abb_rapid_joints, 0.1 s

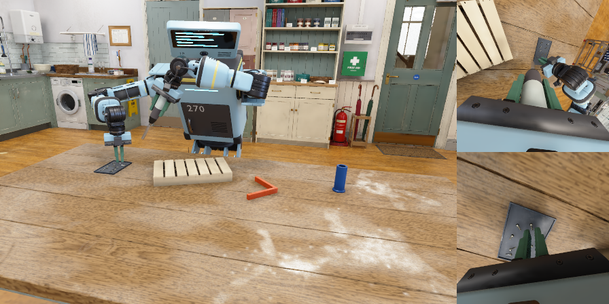R joints 99 56 -79 109 77 -87 18, 481 -287 30, 0 0 -100, -56 83 0, 9. L joints 127 15 -79 90 104 -73 76, 500 -80 268, 0 -51 -86, 1 -86 51, 35. Torso joints 360. Base. Camera 1623 489 491, -93 -22 -31, -24 97 2
T_ROB_R: MoveAbsJ [99.1,56.0,-79.3,109.3,76.6,-87.2,18.4], vmax, fine, tool0;
T_ROB_R: g_MoveTo 9.5;
T_ROB_L: MoveAbsJ [127.0,14.9,-78.7,89.5,103.7,-73.1,76.4], vmax, fine, tool0;
T_ROB_L: g_MoveTo 35.3;
Set_torso [360.1];
Set_base [0.0,0.0,0.0];

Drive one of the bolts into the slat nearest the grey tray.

T_ROB_R: MoveAbsJ [98.2,56.0,-79.6,109.0,75.6,-86.3,18.2], vmax, fine, tool0;
T_ROB_R: g_MoveTo 9.7;
T_ROB_L: MoveAbsJ [127.1,14.9,-78.6,89.6,103.7,-73.1,76.4], vmax, fine, tool0;
T_ROB_L: g_MoveTo 25.4;
Set_base [0.1,0.1,0.0];
